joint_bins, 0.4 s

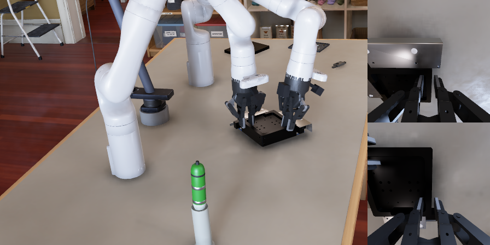R joints 45 32 7 117 -9 31 -77, 351 -74 63, -2 2 -100, -71 -70 0, 22. L joints 55 58 39 72 -50 73 -52, 481 -74 64, -20 -17 -96, 70 -71 -2, 22. Camera 810 -1582 851, -36 82 -44, 93 35 -12

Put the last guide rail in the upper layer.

129 124 129 127 129 133 127 67 128 126 129 127 130 130 126 65
